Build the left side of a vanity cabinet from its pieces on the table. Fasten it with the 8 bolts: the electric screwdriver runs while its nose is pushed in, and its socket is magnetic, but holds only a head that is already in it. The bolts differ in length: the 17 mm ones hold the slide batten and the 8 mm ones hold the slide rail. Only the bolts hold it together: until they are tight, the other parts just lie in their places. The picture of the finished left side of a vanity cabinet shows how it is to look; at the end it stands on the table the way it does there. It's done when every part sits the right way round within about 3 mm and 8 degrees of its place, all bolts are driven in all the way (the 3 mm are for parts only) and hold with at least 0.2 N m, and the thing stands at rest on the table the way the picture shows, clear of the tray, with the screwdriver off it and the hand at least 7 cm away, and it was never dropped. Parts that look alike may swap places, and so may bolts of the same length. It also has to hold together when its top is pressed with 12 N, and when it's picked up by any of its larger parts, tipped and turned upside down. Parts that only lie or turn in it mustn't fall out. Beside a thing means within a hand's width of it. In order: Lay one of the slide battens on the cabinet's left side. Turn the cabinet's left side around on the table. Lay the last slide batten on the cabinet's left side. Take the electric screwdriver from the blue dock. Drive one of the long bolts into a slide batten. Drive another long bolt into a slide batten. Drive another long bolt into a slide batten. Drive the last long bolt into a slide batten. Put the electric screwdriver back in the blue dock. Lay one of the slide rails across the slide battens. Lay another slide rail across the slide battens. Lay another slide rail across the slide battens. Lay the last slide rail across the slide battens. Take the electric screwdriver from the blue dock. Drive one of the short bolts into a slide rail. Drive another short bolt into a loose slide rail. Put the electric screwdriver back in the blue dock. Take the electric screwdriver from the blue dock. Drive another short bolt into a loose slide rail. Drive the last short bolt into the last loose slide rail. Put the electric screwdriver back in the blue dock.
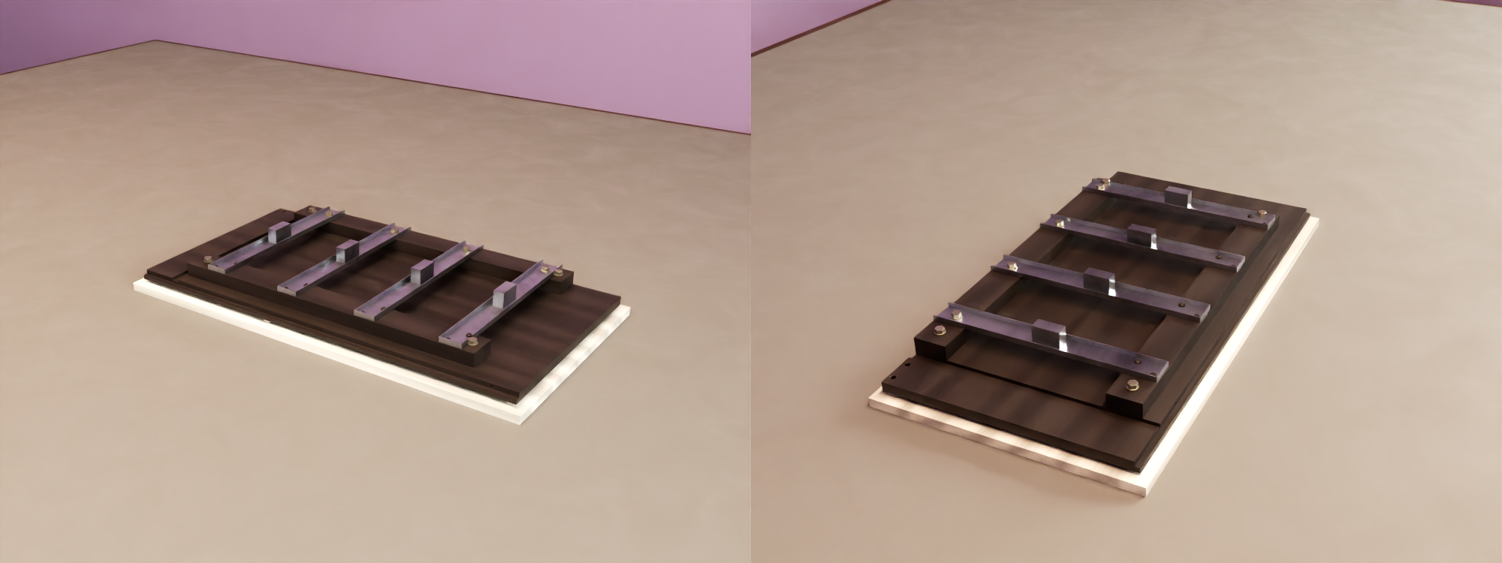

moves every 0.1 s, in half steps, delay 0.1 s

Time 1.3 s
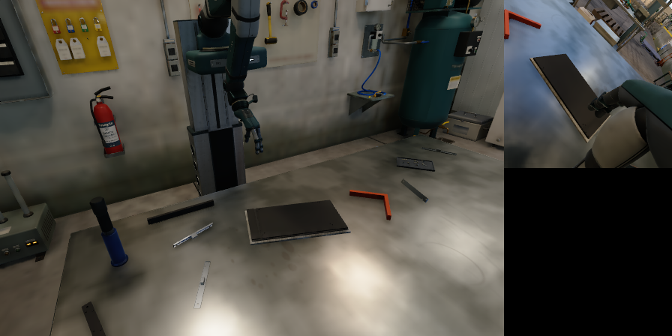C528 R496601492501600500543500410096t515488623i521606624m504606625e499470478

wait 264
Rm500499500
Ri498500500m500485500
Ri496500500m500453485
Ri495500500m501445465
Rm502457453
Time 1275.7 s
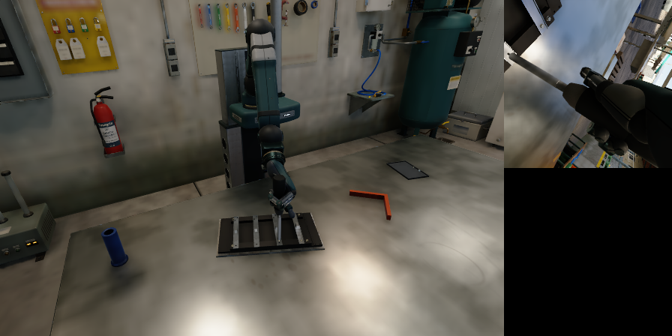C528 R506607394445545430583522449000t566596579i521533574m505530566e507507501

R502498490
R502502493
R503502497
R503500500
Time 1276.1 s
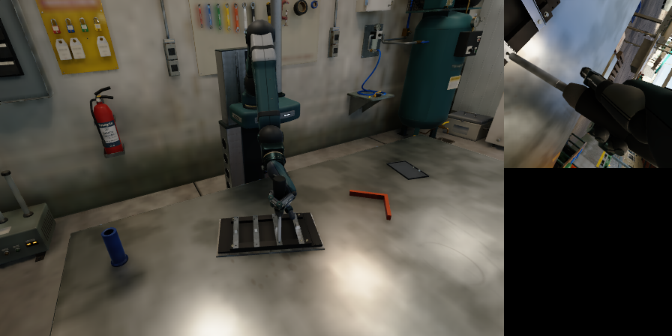C528 R506608392445545430583522449000t566596579i521533574m505530566e507508500

hold
R501502501
R501502501
hold
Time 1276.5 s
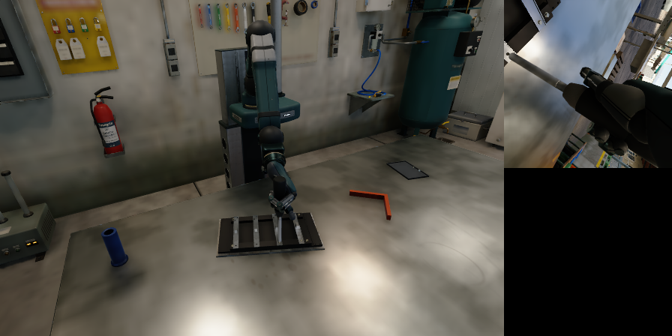C528 R506608393445545430583522449000t566596579i521533574m505530566e507508500

hold
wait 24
R500498503
R500500503
R501502501
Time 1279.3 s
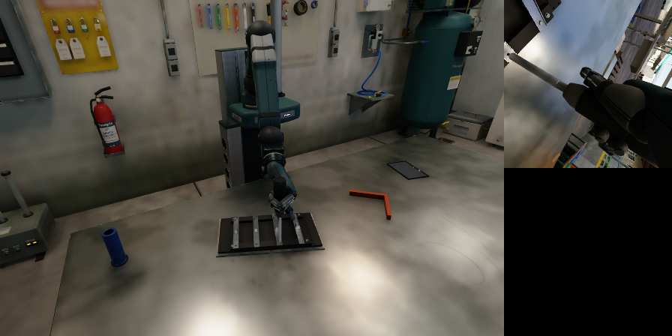C528 R506608393445545430583522449000t566596579i521533574m505530566e507508500

hold
R501500501
R501500501
hold
hold
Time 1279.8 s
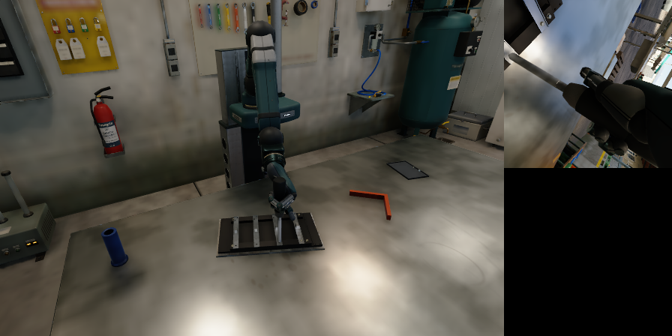C528 R506609393445545430583522449000t566596579i521533574m505530566e507509500

R501500501
hold
hold
hold
R500500500
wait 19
Ri500501497m501502498
Ri500501495m501502497
Ri501501494m501502495
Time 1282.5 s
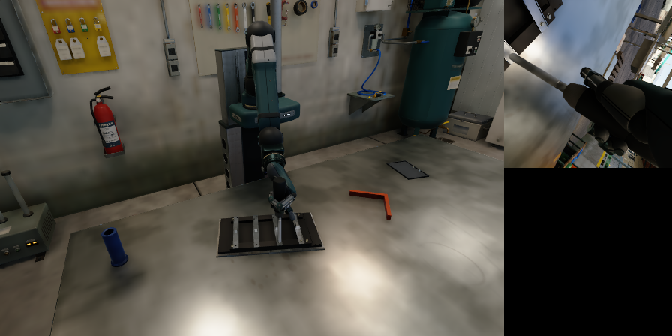C528 R506609393445545430583522449000t566596579i521533575m505530567e507509500

R501502499m500502495
R501504499i501500490m500505489
R501506499
R501506499
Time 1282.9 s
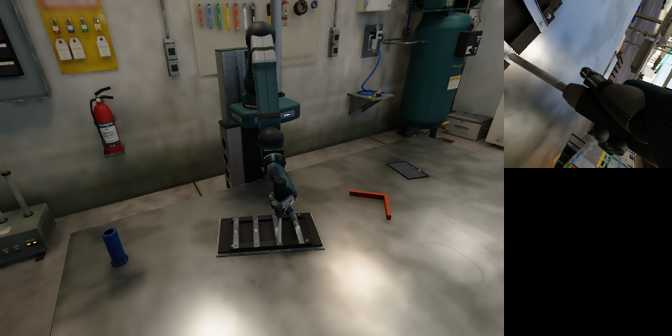C528 R507609393445545430583522449000t566596579i521532574m505529566e507509500

R501506499
R500508500
hold
R499508501
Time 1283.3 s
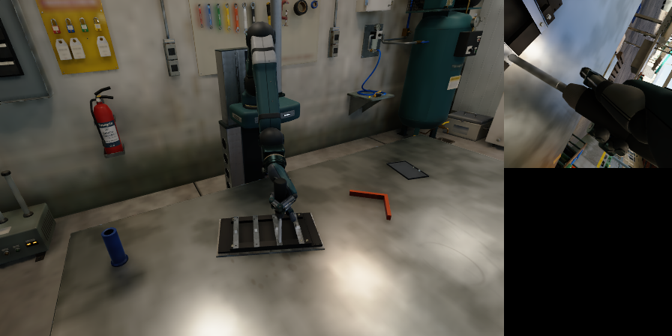C528 R507610392445545430583522449000t566596579i521532573m505529566e507509499

hold
hold
R499508501
hold
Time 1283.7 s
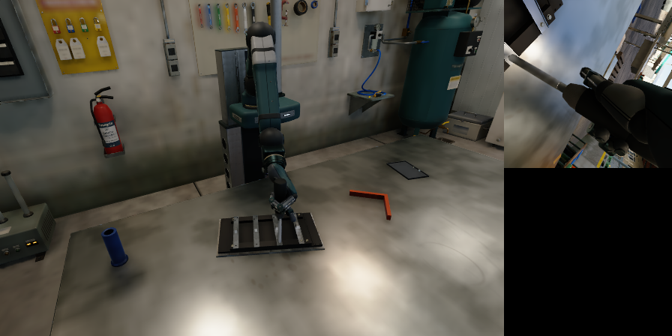C528 R507610392445545430583522449000t566596579i521532573m505529566e507509499

R499510501
hold
R499508499
hold
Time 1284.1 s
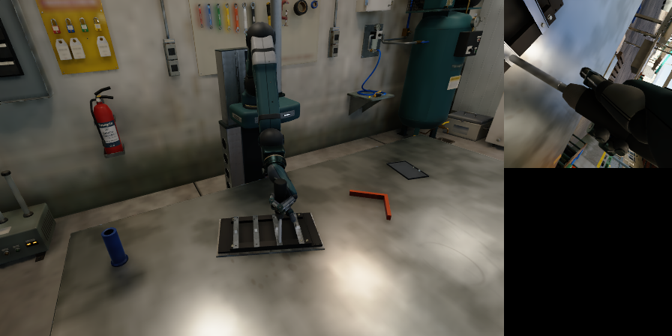C528 R507610392445546430583522449000t566596579i521532573m505529565e507510499

R497506500
Ri500501491
hold
R497508503
